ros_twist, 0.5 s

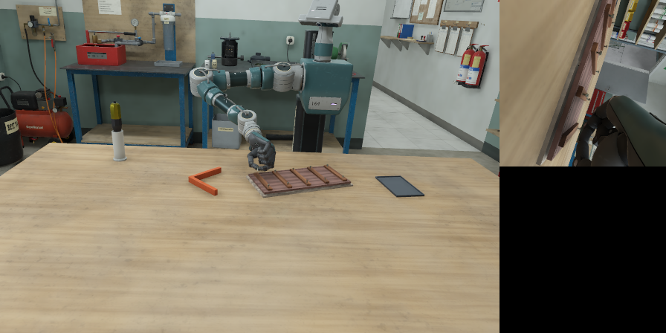R 544 -274 41, 83 -32 -46, 36 93 -1, 0, tips 18 39 106, 19 52 108, 6 44 71, -10 41 63, -22 40 57. Base. Camera 1684 -328 527, -92 2 -38, 1 100 4

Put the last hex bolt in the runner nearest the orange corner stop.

twist: {linear: {x: -0.001, y: 0.041, z: 0.000}, angular: {x: 0.00, y: -0.02, z: -0.02}}
gripper: {position: 0.000}
thumb: {thumb_x: 0.000, thumb_y: 0.000, thumb_z: 0.000}
index: {index_x: 0.000, index_y: 0.000, index_z: 0.000}
middle: {middle_x: 0.000, middle_y: 0.000, middle_z: 0.000}
ring: {ring_x: 0.000, ring_y: 0.000, ring_z: 0.000}
little: {little_x: 0.000, little_y: 0.000, little_z: 0.000}
cmd_vel: {linear: {x: 0.000, y: -0.047}, angular: {z: 0.001}}
